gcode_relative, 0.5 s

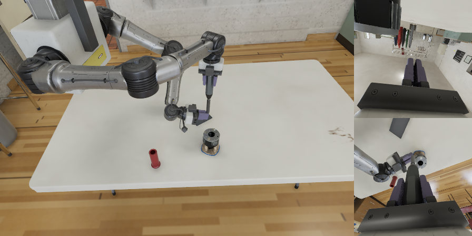R 600 39 376, -1 -2 -100, 100 -2 -1, 32. L 589 34 170, 95 24 -18, -24 97 0, 4. Base. Camera 669 -725 940, -20 67 -72, 97 23 -6

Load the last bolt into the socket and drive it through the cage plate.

T1 G91 G1 X0.0 Y0.0 Z0.0 A0.0 B0.0 C0.0 S10.1
T2 G91 G1 X-3.0 Y-0.2 Z1.2 A-0.2 B0.2 C0.0 S22.3
